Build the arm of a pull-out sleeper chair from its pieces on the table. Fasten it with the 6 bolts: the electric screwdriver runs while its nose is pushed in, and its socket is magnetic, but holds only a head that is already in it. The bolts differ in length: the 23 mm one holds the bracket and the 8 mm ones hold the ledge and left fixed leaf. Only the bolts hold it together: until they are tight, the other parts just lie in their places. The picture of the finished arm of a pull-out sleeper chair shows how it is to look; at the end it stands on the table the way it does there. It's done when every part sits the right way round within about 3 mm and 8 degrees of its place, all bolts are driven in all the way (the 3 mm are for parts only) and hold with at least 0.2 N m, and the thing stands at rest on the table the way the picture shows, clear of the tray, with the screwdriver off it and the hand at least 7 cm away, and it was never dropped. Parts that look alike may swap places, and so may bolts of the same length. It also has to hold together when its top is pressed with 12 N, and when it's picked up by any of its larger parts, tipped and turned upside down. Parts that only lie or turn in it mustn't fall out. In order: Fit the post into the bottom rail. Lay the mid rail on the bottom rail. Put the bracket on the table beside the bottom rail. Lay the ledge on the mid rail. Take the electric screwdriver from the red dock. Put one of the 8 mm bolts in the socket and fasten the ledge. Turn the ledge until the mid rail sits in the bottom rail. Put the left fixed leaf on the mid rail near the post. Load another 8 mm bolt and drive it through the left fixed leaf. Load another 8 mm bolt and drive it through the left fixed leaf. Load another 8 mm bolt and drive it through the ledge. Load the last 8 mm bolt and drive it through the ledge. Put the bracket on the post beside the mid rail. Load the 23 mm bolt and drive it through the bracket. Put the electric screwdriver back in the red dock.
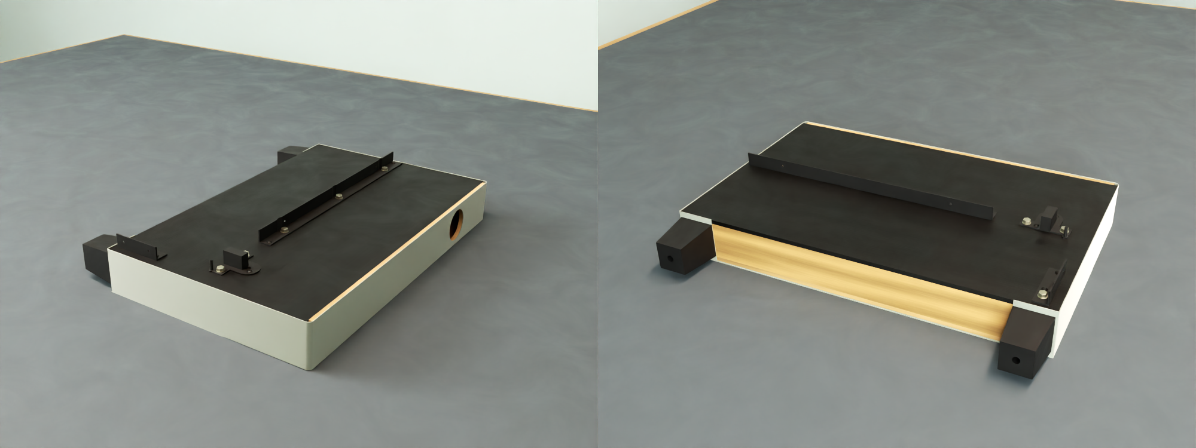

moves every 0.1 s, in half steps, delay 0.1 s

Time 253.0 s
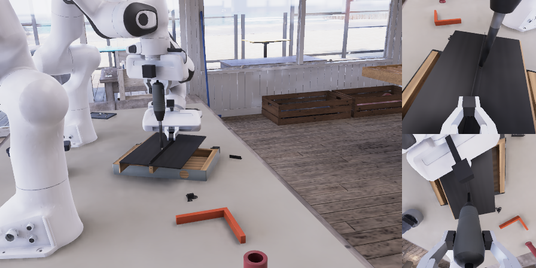C518 R467556525500600500589500455037e401456439 L473598540497556417400497501000e407472582

R500500500
R500502500
R500502500
R500502500
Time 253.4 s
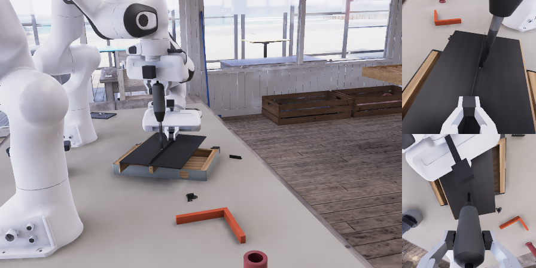C518 R467557525500600500589500455037e401456439 L473598540497556417400497501000e407472582

hold
R500502500
R500502500
R500502500
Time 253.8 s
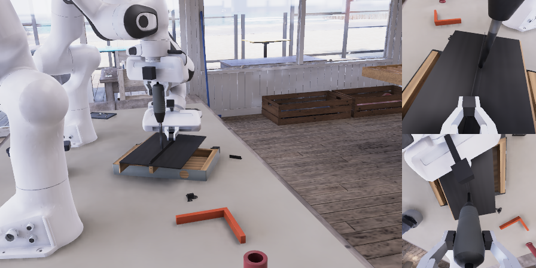C518 R467557525500600500589500455037e401456440 L473598540497556417400497501000e407472582

R500500500
R500500500
R500502500
R500502500
